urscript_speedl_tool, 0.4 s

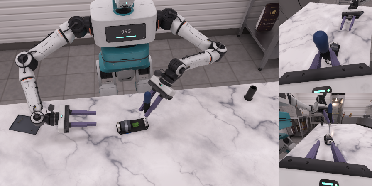R -222 985 687, 97 18 14, 12 13 -98, 49. L 28 917 681, -55 70 -45, -63 1 78, 30. Base. Camera 1821, 0 76 66, 100 0 0

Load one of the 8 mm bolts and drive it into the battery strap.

speedl(in_tool([-0.050, -0.020, -0.199, -0.31, -0.81, 1.00]), a=5) # right
rq_move(232) # right
speedl(in_tool([-0.003, 0.002, 0.002, 0.00, 0.00, 0.00]), a=5) # left
rq_move(255) # left
set_base([0.000, 0.000, 0.000])
